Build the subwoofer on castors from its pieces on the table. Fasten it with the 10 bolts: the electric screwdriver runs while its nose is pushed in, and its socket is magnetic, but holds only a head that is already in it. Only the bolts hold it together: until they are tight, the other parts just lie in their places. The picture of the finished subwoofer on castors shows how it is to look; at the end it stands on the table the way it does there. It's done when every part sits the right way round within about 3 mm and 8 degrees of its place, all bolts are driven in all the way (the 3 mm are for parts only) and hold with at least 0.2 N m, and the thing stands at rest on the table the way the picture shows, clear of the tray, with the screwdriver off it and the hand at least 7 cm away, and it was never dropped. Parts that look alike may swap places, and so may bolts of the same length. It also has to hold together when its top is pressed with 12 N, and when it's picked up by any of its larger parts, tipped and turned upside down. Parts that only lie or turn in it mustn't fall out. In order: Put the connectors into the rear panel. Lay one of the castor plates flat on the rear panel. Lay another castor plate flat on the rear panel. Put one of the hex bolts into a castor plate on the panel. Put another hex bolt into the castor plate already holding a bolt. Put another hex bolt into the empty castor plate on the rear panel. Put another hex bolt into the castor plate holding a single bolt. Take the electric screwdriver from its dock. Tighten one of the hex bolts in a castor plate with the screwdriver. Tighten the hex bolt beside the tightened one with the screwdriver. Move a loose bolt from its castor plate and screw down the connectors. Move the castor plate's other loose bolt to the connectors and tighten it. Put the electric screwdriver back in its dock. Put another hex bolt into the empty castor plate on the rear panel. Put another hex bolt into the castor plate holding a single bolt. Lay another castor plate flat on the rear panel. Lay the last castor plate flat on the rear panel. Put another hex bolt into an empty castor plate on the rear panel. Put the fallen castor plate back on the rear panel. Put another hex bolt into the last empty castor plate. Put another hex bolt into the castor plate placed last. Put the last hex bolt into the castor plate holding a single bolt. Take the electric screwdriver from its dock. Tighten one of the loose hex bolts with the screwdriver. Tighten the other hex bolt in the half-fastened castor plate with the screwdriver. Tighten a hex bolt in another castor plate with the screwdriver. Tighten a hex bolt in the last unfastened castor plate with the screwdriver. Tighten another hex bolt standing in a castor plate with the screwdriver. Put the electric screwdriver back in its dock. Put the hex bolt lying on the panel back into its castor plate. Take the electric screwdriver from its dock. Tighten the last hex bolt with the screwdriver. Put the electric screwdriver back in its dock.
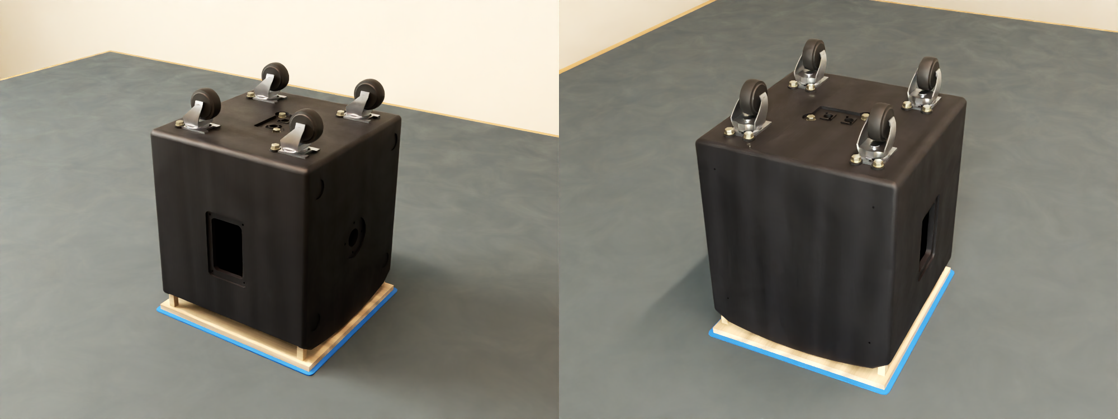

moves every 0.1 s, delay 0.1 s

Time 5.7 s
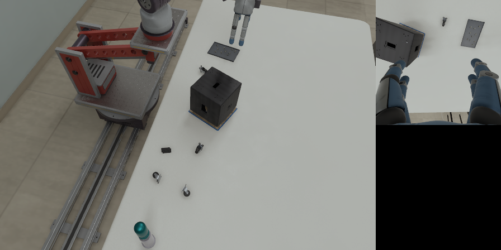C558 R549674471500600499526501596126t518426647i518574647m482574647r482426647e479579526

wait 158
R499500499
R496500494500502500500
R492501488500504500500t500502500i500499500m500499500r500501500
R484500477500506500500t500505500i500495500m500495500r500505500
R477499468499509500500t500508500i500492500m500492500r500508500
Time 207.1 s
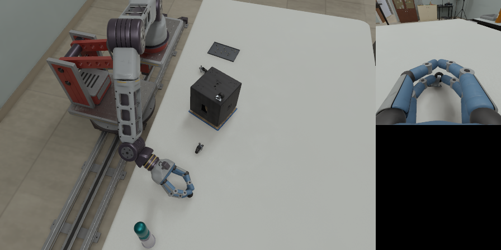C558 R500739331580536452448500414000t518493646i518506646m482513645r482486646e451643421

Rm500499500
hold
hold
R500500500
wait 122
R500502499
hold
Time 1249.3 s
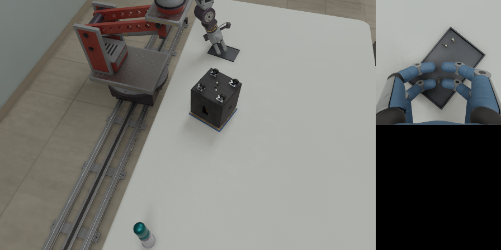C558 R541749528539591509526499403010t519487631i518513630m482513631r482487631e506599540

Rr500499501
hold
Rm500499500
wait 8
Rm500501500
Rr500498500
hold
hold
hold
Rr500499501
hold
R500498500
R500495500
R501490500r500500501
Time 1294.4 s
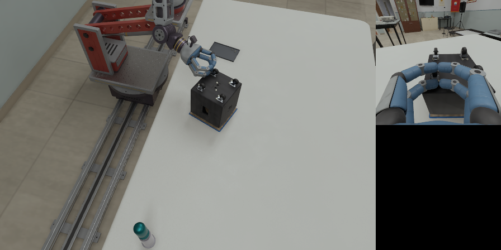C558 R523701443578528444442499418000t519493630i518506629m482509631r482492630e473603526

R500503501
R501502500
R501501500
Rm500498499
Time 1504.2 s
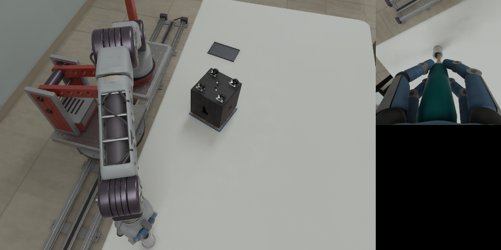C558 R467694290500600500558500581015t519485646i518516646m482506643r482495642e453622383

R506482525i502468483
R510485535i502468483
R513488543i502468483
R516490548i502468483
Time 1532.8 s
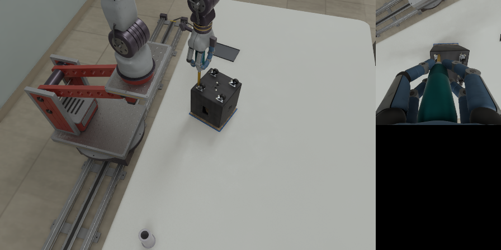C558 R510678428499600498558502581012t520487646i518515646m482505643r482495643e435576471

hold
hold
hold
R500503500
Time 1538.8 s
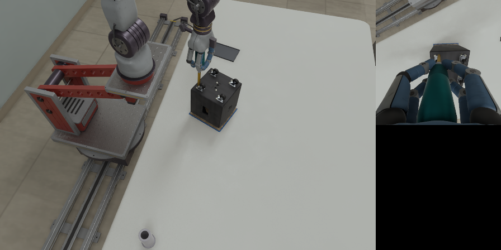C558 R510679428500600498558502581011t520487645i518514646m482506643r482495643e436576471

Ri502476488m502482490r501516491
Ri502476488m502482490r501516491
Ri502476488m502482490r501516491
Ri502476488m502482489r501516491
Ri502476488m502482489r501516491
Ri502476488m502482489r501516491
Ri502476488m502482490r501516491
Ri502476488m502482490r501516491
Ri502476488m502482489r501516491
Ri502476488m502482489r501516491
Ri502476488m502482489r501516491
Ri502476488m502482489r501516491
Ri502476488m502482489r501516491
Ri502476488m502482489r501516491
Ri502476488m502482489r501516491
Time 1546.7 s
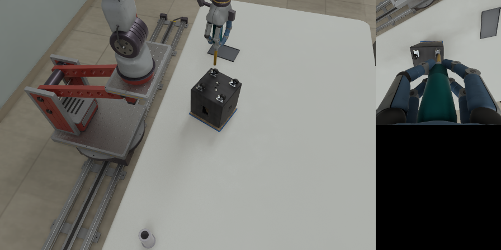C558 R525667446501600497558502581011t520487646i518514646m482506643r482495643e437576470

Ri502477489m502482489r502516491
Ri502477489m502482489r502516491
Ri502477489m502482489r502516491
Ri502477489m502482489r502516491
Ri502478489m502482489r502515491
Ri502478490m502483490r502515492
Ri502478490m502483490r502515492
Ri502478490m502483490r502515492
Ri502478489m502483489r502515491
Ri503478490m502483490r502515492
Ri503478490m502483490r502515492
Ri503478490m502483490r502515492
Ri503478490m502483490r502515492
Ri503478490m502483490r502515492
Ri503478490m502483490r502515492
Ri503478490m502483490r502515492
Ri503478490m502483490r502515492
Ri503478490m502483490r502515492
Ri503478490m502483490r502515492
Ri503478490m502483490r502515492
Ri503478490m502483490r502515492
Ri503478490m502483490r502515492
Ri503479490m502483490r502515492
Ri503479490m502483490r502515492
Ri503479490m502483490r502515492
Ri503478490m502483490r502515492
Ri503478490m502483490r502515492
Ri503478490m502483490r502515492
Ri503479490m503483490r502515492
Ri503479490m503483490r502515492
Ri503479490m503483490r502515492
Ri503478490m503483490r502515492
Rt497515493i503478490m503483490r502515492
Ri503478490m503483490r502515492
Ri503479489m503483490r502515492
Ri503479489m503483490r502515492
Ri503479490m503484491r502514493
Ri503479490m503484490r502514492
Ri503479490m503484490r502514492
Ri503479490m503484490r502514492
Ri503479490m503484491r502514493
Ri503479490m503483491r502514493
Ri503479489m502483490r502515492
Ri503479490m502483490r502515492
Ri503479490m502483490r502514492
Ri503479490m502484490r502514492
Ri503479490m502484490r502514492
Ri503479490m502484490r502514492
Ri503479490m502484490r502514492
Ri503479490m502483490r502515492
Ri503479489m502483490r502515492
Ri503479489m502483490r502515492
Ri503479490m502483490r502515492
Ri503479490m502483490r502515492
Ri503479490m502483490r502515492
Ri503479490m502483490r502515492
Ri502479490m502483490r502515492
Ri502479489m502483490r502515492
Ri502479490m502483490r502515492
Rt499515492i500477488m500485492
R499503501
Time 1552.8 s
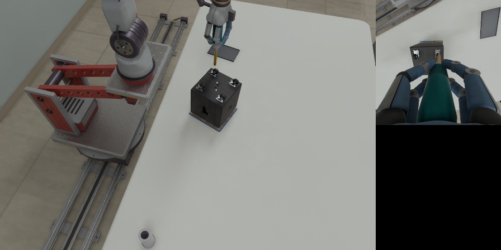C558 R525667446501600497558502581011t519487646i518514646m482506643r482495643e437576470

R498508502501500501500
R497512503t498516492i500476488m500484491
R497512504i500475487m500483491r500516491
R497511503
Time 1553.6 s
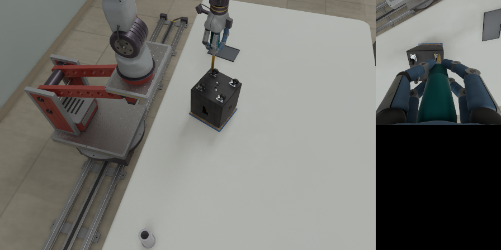C558 R524675447500600498558502581011t520487646i518514646m482506643r482495643e439576469

Ri500476488
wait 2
Rr500515492
hold
Ri500477488
hold
R500500500
R500501500
R500502501
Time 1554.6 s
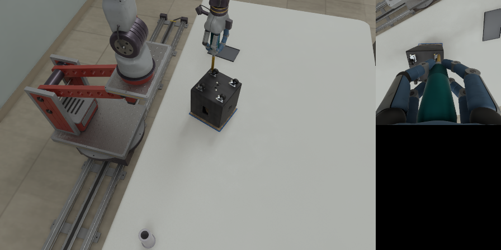C558 R524676447500600498558502581011t520487646i518514646m482506643r482494643e439576469

R500502501
R499501501
R499500501
R498500501
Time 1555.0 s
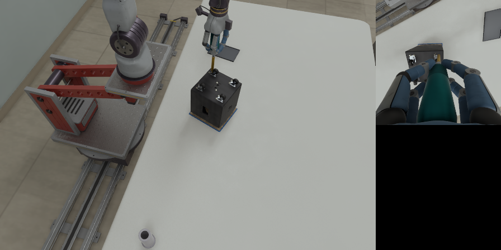C558 R524677447500600498558502581011t520487646i518514646m482506643r482494643e439576469

R499500500
R500500499
R501500498
R501500499
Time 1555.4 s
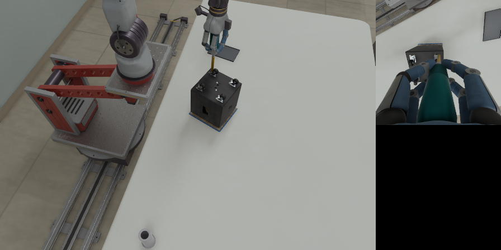C558 R523677447501600498558502581011t520487646i518514646m482506643r482494643e439576469

R502500500
hold
R501498501
R501499502
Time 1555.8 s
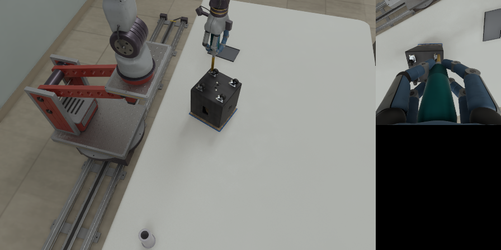C558 R524677447500600498558502581011t520487646i518514646m482506643r482494643e440576469

R500499502
R498500501
R497499500
hold
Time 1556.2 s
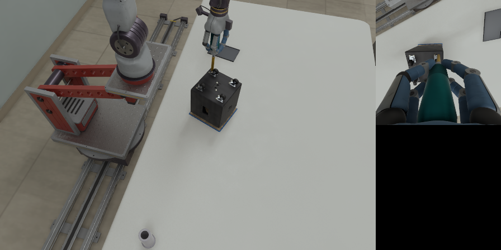C558 R524677448500600497558502581011t520487646i518514646m482506643r482494643e440576469

R499499499
hold
R500499498501500500500
R501499498
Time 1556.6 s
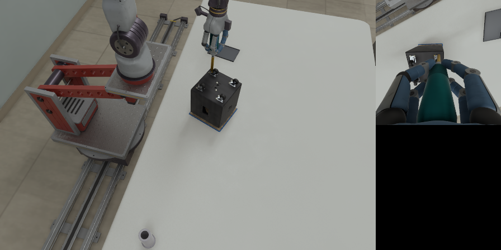C558 R523677448500600498558502581011t520487646i518514646m482506643r482494643e439576469

R502499499
R502499500
R501499501
R501499502
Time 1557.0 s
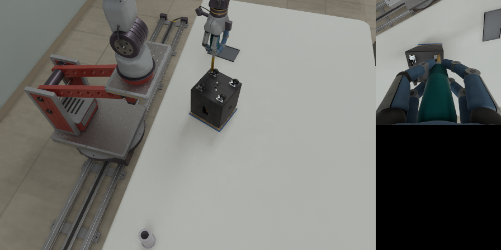C558 R524677447500600498558501581011t520487646i518514646m482506643r482494643e440576469

hold
R500499500
hold
hold
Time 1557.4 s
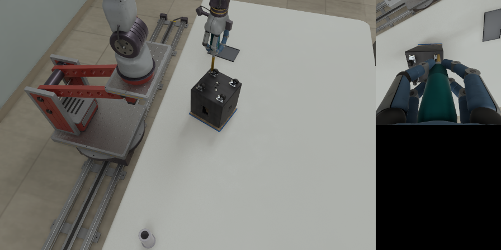C558 R524677448500600498558502581011t520487646i518514646m482506643r482494643e440576469

hold
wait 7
R499500500
R499501500
hold
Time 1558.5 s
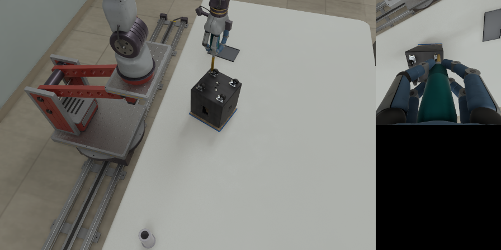C558 R524677447500600498558501581011t520487646i518514646m482506643r482494643e440576469

R500502501
hold
R500502500
R500502500
R500503500
hold
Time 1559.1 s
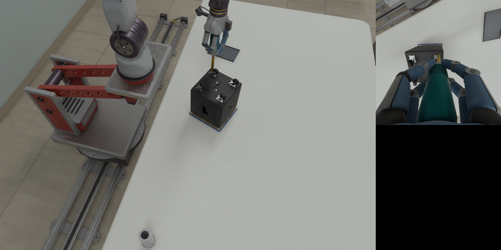C558 R524677448500600498558501581011t520487646i518514646m482505643r482494643e440576469

R500503499
hold
R500502500
hold
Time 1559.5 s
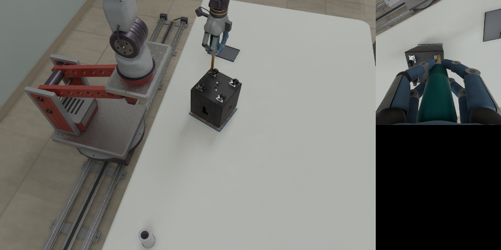C558 R523678447500600498558501581011t520487646i518514646m482505643r482494643e440576469

hold
hold
hold
R500503500
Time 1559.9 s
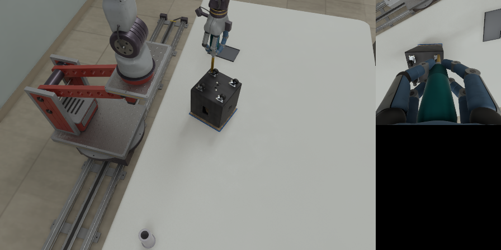C558 R523678447500600498558501581011t520487646i518514646m482505643r482494643e440576469

hold
hold
Rr500516491
hold
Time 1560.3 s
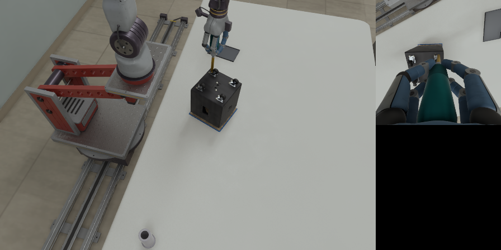C558 R523678447500600498558501581011t520487646i518514646m482505643r482494643e440576469

R500503500
hold
hold
R500503500
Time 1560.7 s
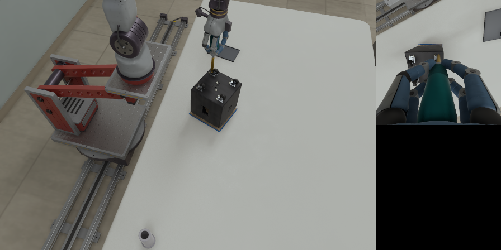C558 R523678447500600498558501581011t520487646i518514646m482505643r482494643e440576469

hold
hold
R500503500
hold
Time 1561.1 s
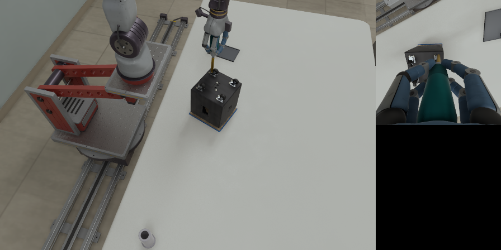C558 R523678447500600498558501581011t520487646i518514646m482506643r482494643e440576469

hold
R500503500
hold
hold
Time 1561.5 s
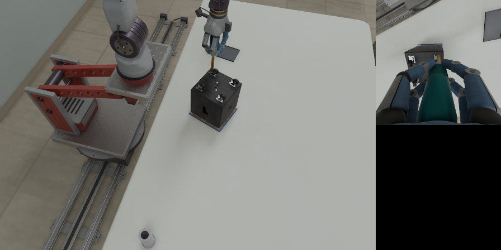C558 R523678447500600498558501581011t520487646i518514646m482505643r482494643e440576469

R500503500
hold
hold
R500503500
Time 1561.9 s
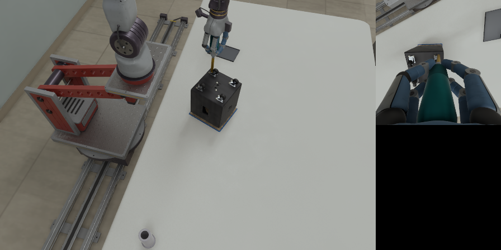C558 R524678447500600498558501581011t520487646i518514646m482505643r482494643e440576469

hold
R500503500
hold
R500503500
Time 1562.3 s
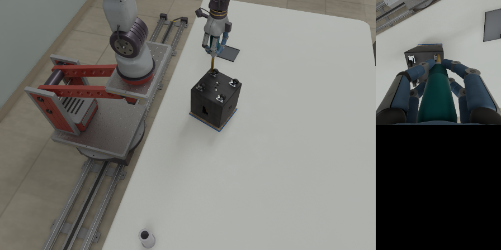C558 R524679447500600498558501581011t520487646i518514646m482505643r482494643e440576469

hold
R500503500m500483491
Rt499517492i500476488m500483490r500517491
R500504500
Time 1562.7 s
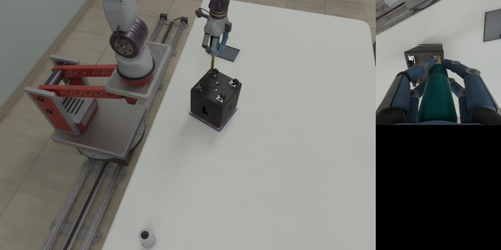C558 R524679447500600498558501582011t520487646i518514646m482506643r482494643e440576469

hold
R500503500t498516492
Ri500477488m500484491r500516491
hold
Ri500477489
Rt498515492
hold
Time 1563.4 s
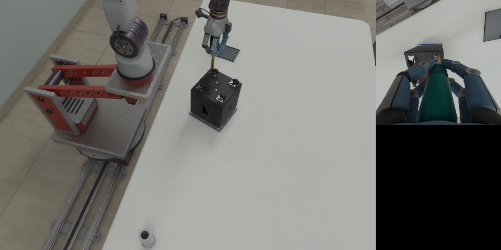C558 R524679447500600498558501581010t520488645i518514646m482505643r482494643e441576469

hold
Rt498516492i500477488r500517491
Ri500476488m500483490r500517490
Rt498517492r500518490
hold
hold
Rt498516492r500517490
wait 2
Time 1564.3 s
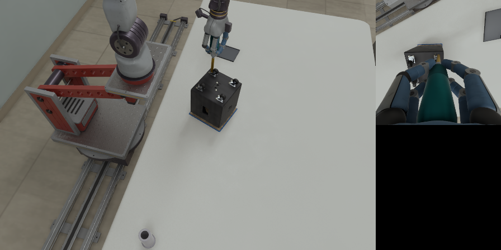C558 R524679447500600498558501581010t520488645i518514646m482505643r482494643e441576469

Rr500517491
hold
hold
hold
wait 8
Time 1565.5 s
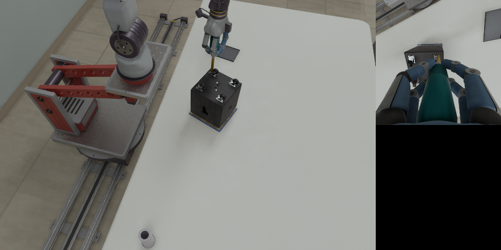C558 R524679447500600498558501581010t520488645i518514646m482505643r482494643e441576469

hold
hold
hold
hold
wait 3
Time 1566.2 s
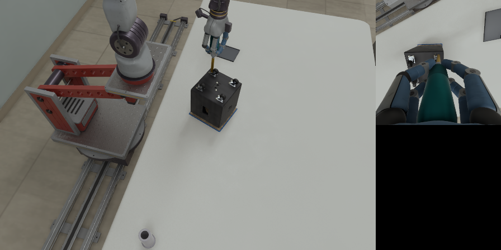C558 R524679447500600498558501581010t520488645i518514646m482505643r482494643e441576469

hold
hold
hold
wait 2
Rr501517490
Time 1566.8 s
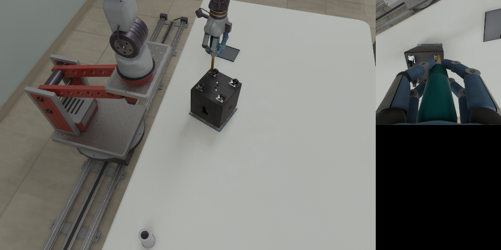C558 R524679447500600498558501581010t520488645i518514646m482505643r482494643e441576469

hold
Rr501517490
Ri501476488m501483490r501517490
Ri501476488m501483490r501517490
Ri501476488m501483490
R500502500i501476488m501483490
R500500500i501476488m501483490r501518490
R501497500i501476488m501483490r501518490
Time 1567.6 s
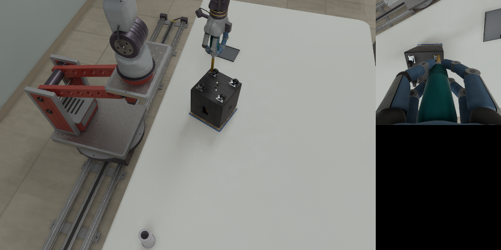C558 R524679447500600498558501581010t520488645i518514646m482505643r482494643e441576469

R501492500i501476488m501483490r501518490
R501486500i501476488m501483490r501518490
R502478500i501476488m501483490r501517490
R502476499i501476488m501483490r501517490
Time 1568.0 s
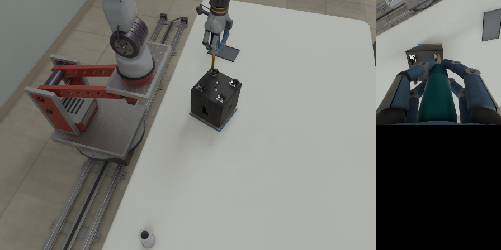C558 R524674447500600498558501581010t520488645i518514646m482505643r482494643e439576469

R503479498i501476488m501483490r501517490
R502486497i501476488m501483490r501517490
R502493498i501476488m501483490r501517490
Ri501476488m501483490r501517490
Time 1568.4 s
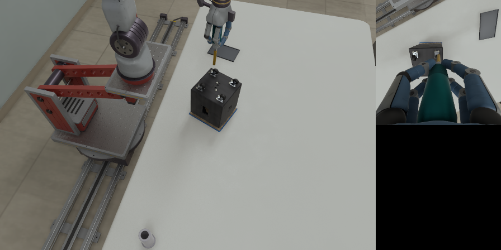C558 R525667447500600498558501581010t520488645i518514646m482505643r482494643e437576470

Ri501476488m501483490r501517490
Ri501476488m501483490r501517490
Ri501476488m501483490r501517490
Ri501476488m501483490r501517490
Ri501476488m501483490r501517490
Ri501476488m501483490r501517490
Ri501476488m501483490r501517490
Ri501476488m501483490r501517490
Ri501476488m501483490r501517490
Ri501476488m501483490r501517490
Ri501476488m501483490r501517490
Ri501476488m501483490r501517490
Rt497516492i501476488m501483490r501517490
Ri501476488m501483490r501517490
Ri501476488m501483490r501517490
Rt498516492i501476488m501483490r501517490
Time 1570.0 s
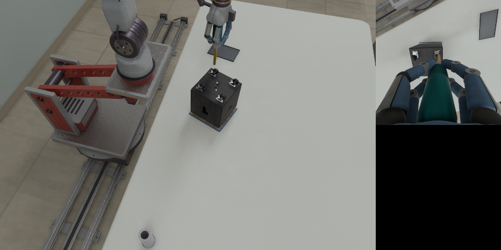C558 R525667446500600498558501581011t520487645i518514646m482506643r482494643e438576470

Ri501476488m501483490r501517490
Ri501476488m501483490r501517490
Ri501476488m501483490r501517490
Ri500476487r500516491
R497503501
R493508503
R491511503r500517491
R491512503
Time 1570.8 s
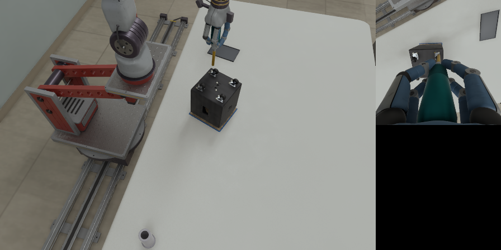C558 R523670447500600498558501581011t520487645i518514646m482505643r482494643e437576470

R494511502
R497510501
R499508500
R499506500
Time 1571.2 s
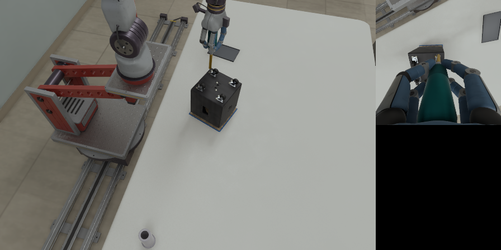C558 R521675448500600498558501581011t520487645i518514646m482505643r482494643e436576470

R500503500500500499500
hold
Rm500483491
hold
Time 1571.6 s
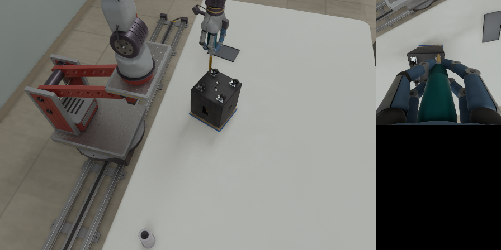C558 R521676448501600498558501581011t520487645i518514646m482505643r482494643e436576470

hold
Rr500516491
hold
Ri500476488m500484491
hold
R500500500
R500501500
R500502500
R500502500
R500502500
